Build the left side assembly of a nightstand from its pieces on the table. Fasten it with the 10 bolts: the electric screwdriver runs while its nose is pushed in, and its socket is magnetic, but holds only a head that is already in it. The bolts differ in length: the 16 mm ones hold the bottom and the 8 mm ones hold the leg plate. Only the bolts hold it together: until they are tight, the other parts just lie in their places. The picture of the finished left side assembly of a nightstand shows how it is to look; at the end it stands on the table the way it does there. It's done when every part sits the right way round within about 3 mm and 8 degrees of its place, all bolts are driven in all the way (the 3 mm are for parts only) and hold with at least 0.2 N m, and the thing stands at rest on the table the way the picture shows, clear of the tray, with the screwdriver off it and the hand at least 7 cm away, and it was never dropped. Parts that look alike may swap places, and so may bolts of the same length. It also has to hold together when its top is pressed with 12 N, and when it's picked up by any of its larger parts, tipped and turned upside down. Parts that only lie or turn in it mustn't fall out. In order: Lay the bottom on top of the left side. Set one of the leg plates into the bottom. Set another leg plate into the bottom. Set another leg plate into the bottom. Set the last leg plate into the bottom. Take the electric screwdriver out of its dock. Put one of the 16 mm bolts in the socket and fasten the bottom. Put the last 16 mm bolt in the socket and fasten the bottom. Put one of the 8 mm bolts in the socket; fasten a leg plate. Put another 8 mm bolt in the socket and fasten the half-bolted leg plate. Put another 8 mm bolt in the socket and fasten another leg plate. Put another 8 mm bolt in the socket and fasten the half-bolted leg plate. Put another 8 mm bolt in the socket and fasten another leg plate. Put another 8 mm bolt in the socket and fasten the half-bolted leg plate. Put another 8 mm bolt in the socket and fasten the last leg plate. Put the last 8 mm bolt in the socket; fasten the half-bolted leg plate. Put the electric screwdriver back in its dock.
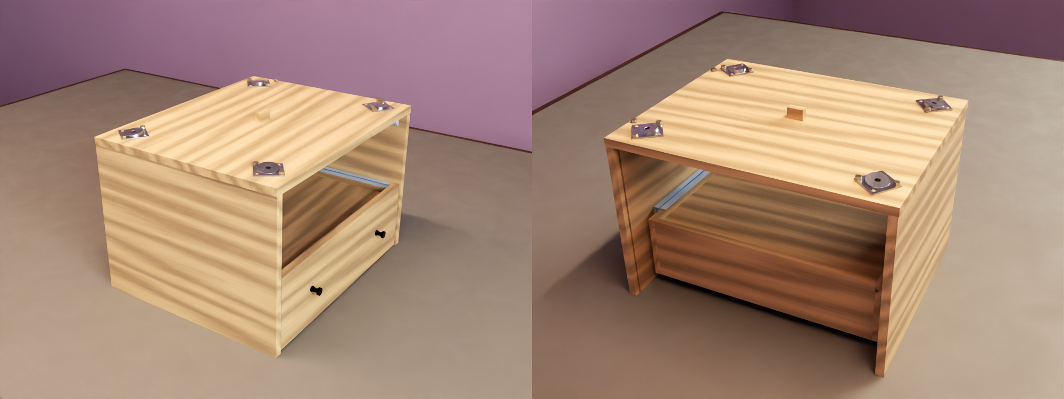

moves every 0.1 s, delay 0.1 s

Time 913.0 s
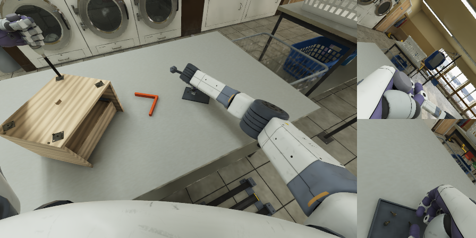C553 R528639401504600505555494583005t518532607i518562608m506543574r490540566l479539560e563582311 L398546363589500455455506411000t534435601i520460566m505461566r491466562l478468559e382567294

R500510500
R500507500
hold
hold
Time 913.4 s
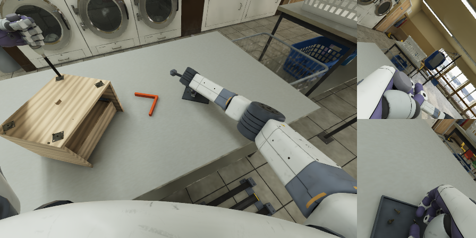C553 R528643401504600505556493583005t518532607i518562608m506543574r490540566l479539560e561584311 L398546363589500455455506411000t534435603i520460566m505461566r491466562l478468559e382567294

hold
Lt500498498
hold
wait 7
Lt499499499
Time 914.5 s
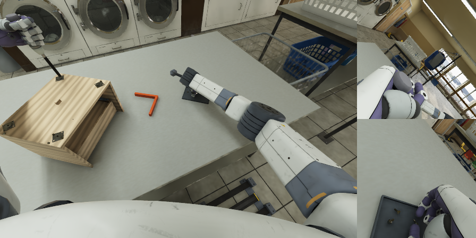C553 R528643401504600506556493583005t518532607i518562608m506543574r490540566l479539560e561584311 L398546363589500455455506411000t535435602i520460566m505461566r491466562l478468559e382567294

hold
hold
hold
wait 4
Lm500493492
